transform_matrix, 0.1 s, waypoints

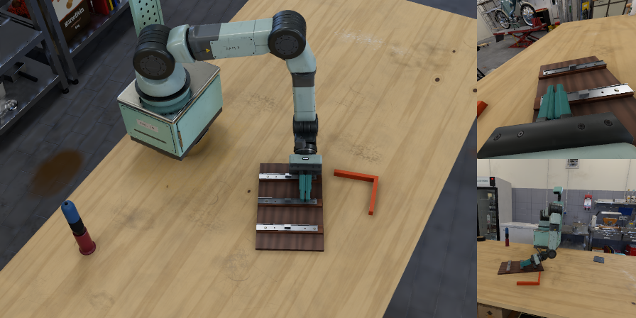R 480 -56 41, 42 -84 -35, -89 -45 0, 5. Camera 917 -1001 1465, -37 53 -77, 86 51 -6
matrix: 0.161 -0.894 0.419 0.480 -0.312 -0.449 -0.837 -0.056 0.936 0.004 -0.351 0.041; gripper: 0.005

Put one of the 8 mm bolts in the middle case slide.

matrix: 0.163 -0.895 0.414 0.480 -0.328 -0.445 -0.833 -0.056 0.930 0.000 -0.367 0.041; gripper: 0.011
